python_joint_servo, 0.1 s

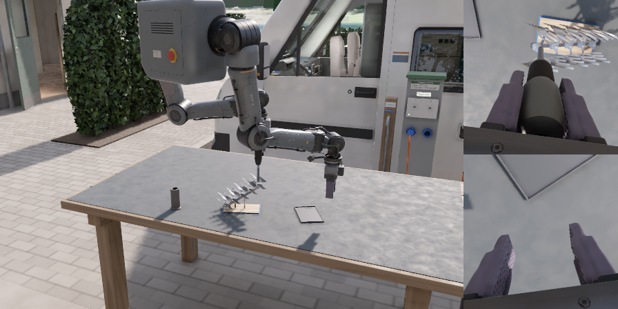R joints 6 -1 13 78 23 -82 25, 436 -350 130, 0 0 -100, 88 48 0, 60. L joints 12 0 -65 101 34 -109 71, 301 -75 284, 0 1 -100, -63 77 0, 37. Torso joints 666. Base. Camera -932 -1284 820, 63 71 -31, 74 -67 -1
right.servo_j([0.097, -0.026, 0.234, 1.362, 0.398, -1.438, 0.436])
right.gripper.move(0.060)
left.servo_j([0.207, 0.002, -1.131, 1.762, 0.591, -1.907, 1.244])
left.gripper.move(0.037)
torso.move(0.666)
base.move(0.000, 0.000, 0.000)

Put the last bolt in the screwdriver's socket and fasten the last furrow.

left.servo_j([0.212, 0.000, -1.144, 1.763, 0.592, -1.911, 1.257])
left.gripper.move(0.000)
